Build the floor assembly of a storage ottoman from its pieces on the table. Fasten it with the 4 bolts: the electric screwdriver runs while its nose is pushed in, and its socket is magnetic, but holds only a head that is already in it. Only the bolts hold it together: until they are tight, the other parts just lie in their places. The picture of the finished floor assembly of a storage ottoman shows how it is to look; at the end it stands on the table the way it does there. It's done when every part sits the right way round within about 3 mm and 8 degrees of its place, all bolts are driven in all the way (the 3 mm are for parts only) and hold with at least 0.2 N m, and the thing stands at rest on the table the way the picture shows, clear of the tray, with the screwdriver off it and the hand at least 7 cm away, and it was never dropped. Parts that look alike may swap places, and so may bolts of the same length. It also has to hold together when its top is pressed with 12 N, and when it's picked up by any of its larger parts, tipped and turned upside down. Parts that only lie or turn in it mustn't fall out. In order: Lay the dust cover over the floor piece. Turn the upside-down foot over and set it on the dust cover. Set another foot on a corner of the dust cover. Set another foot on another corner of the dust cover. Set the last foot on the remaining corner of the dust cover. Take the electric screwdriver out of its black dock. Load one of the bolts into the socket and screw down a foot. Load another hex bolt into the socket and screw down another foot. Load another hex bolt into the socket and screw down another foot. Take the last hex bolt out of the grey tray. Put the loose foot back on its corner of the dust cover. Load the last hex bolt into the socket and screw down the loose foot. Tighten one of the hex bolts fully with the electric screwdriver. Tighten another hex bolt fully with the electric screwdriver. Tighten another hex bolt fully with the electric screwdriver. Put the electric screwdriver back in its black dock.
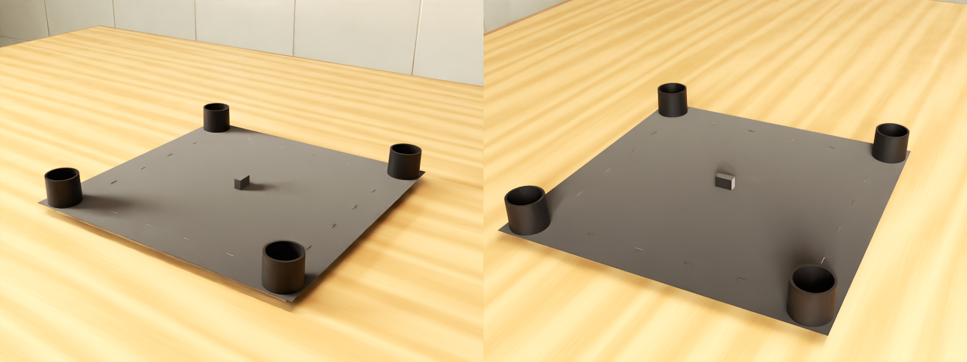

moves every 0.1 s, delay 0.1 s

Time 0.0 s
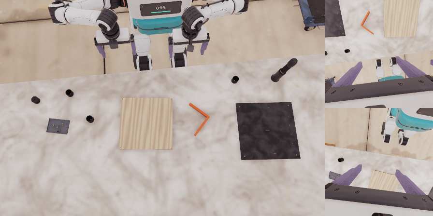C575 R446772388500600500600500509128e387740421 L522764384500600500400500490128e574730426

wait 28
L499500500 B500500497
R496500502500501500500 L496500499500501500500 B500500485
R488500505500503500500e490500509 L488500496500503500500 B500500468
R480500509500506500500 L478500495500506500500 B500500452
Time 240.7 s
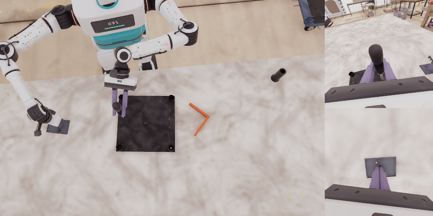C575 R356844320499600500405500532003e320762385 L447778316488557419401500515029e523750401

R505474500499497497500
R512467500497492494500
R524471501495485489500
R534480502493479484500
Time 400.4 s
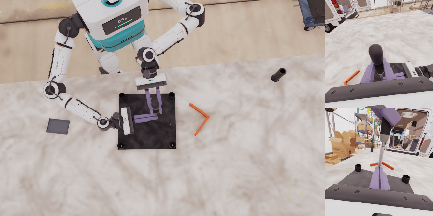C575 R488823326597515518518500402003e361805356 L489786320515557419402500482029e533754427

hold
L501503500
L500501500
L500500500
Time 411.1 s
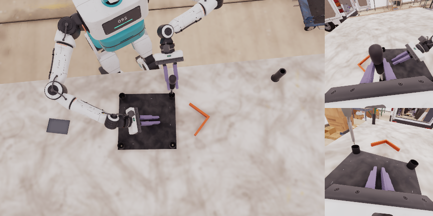C575 R490840325581556515518500402017e369791350 L508795353514556419401500484029e557761456

hold
hold
hold
hold
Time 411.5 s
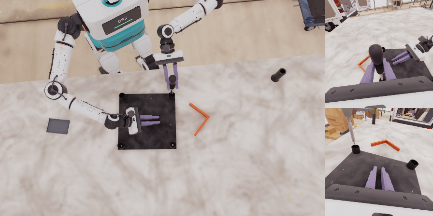C575 R490840325581556515518500402017e369791350 L508795353514556419401500484029e557761456

hold
hold
hold
hold
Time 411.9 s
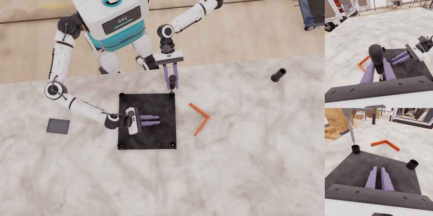C575 R490840325581556515518500402017e369791350 L508795353514556419401500484029e557761456

hold
hold
hold
hold
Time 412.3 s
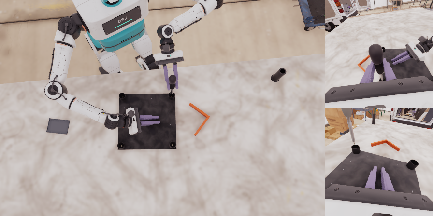C575 R490840325581556515518500402017e369791350 L508795353514556419401500484029e557761456

hold
hold
hold
hold
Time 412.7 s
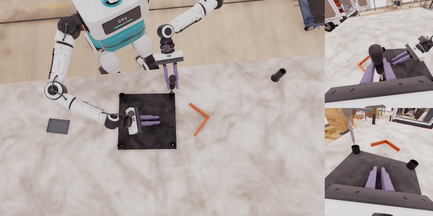C575 R490840325581556515518500402017e369791350 L508795353514556419401500484029e557761456

hold
hold
L501502500
L501506499
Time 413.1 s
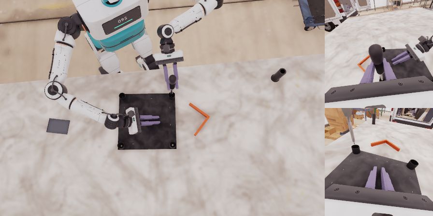C575 R490840325581556515518500402017e369791350 L508795353514556419401500484029e557761456

L501512499
L501517499
L501517500
L500514500
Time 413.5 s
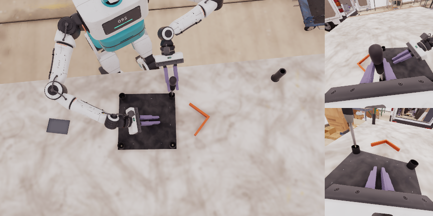C575 R490840325581556515518500402017e369791350 L509800353514556419401500484029e558764456

L500509500
hold
hold
hold
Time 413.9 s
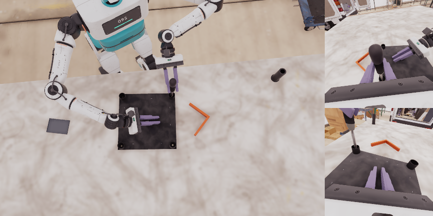C575 R490840325581556515518500402017e369791350 L509805353513556419401500484029e558766456

hold
hold
hold
L500500500
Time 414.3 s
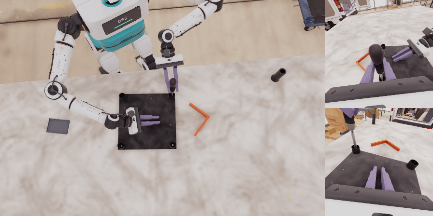C575 R490840325581556515518500402017e369791350 L509805353513556419401500484029e558766456

hold
L499502500
L499502500
L500502500
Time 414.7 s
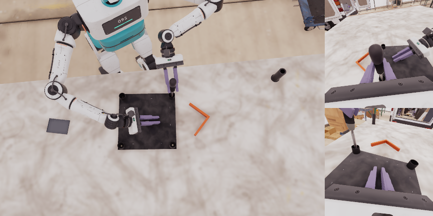C575 R490840325581556515518500402017e369791350 L509805353514556419401500484029e558766455

L500502500
L500503500
L499504500
L500505500
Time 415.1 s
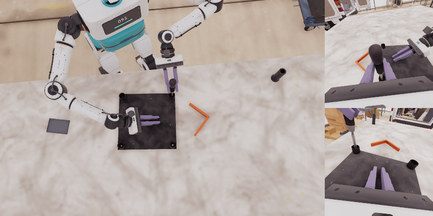C575 R490840325581556515518500402017e369791350 L509806353514556419401500484029e558767455

L500506500
L500505500
hold
hold
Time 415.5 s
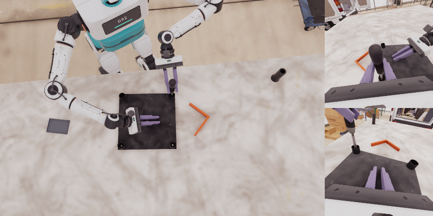C575 R490840325581556515518500402017e369791350 L508808353514556418401500484029e558768455

hold
hold
hold
L501505499
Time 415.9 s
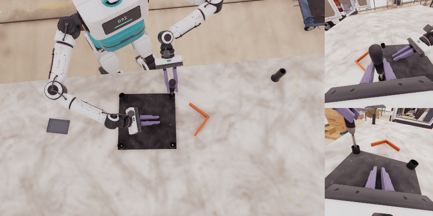C575 R490840325581556515518500402017e369791350 L508808353514556418401500484029e558768455

hold
L501505499
L500506500
hold
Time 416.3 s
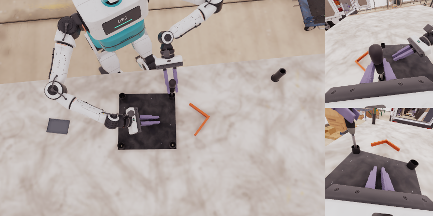C575 R490840325581556515518500402017e369791350 L508808353513556418401500484029e558768455

hold
hold
L501506499
hold
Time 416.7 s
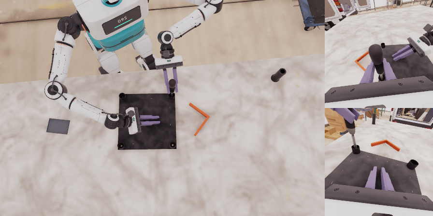C575 R490840325581556515518500402017e369791350 L508808353514556418401500484029e558768455

hold
hold
hold
L500506499
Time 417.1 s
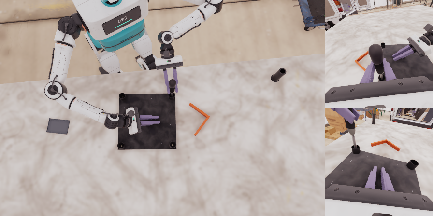C575 R490840325581556515518500402017e369791350 L508808353514556418401500484029e558768455

hold
hold
hold
hold
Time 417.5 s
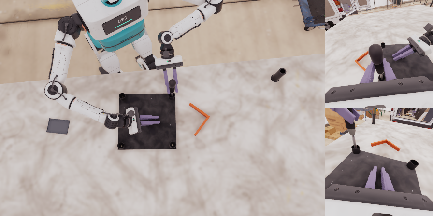C575 R490840325581556515518500402017e369791350 L508809353514556418401501484029e558769455

hold
L501506500
hold
hold
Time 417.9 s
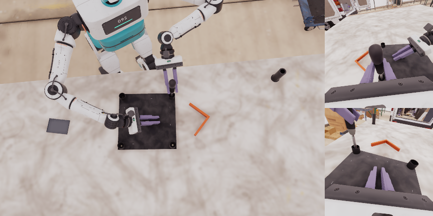C575 R490840325581556515518500402017e369791350 L508809353514556418401500484029e558769455

hold
hold
L500506499
hold
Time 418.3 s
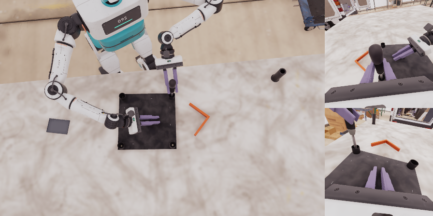C575 R490840325581556515518500402017e369791350 L508809353514556418401500484029e558769455

hold
hold
hold
hold
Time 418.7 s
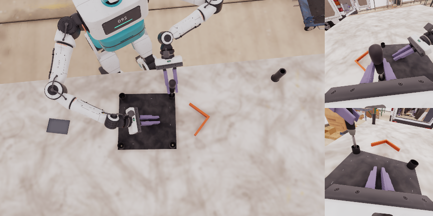C575 R490840325581556515518500402017e369791350 L508809353514556418401501484029e558769455

L501506499
hold
hold
hold
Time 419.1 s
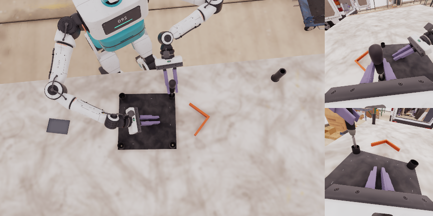C575 R490840325581556515518500402017e369791350 L508809353514556418401500484029e558769455

hold
hold
hold
L500506500
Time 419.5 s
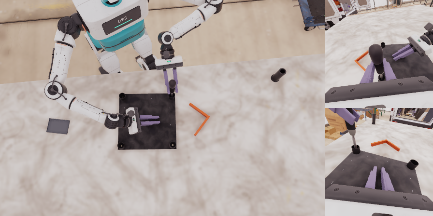C575 R490840325581556515518500402017e369791350 L508809353514556418401500484029e558769455

hold
hold
hold
hold
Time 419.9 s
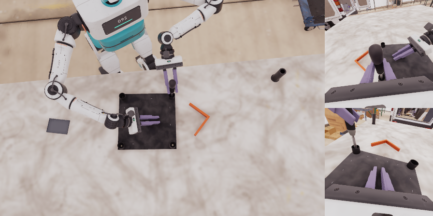C575 R490840325581556515518500402017e369791350 L508809353514556418401500484029e558769455

hold
L500506499
hold
hold
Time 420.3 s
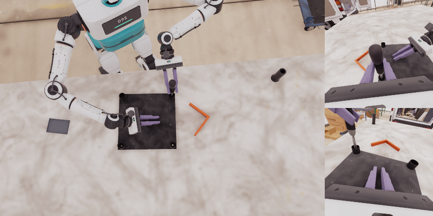C575 R490840325581556515518500402017e369791350 L508810353514556418401500483029e558769455

hold
hold
hold
hold
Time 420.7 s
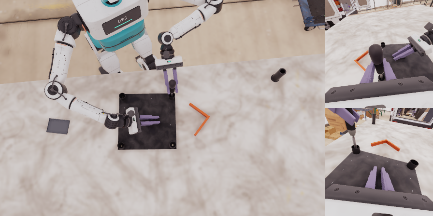C575 R490840325581556515518500402017e369791350 L508810353514556418401500484029e558769455

hold
Le500544499
Re501497499
hold
